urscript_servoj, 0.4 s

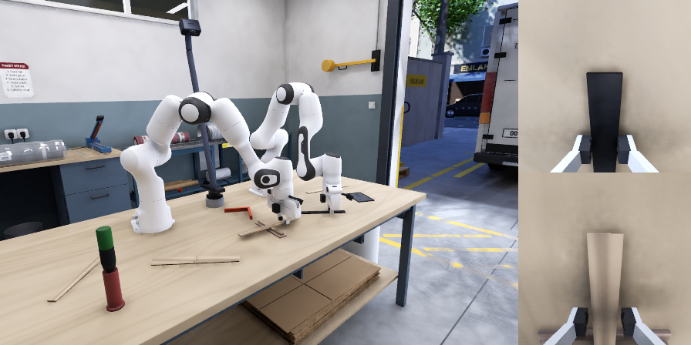R joints 30 38 17 116 -21 28 -21, 458 75 790, 0 1 -100, 99 -12 0, 35. L joints 2 26 -1 144 3 10 48, 508 357 773, 0 0 -100, 76 -65 0, 25. Camera 1359 -818 1316, -74 63 -23, 65 76 -3
servoj([0.5178, 0.6587, 0.2904, 2.0311, -0.3666, 0.4917, -0.3743]) # right
rq_move(145) # right
servoj([0.0363, 0.4463, -0.0200, 2.5162, 0.0472, 0.1813, 0.8325]) # left
rq_move(174) # left

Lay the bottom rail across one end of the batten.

servoj([0.4864, 0.5812, 0.3107, 2.0702, -0.3277, 0.5273, -0.3636]) # right
rq_move(110) # right
servoj([0.0629, 0.3319, -0.0226, 2.5473, 0.0262, 0.2634, 0.8246]) # left
rq_move(253) # left
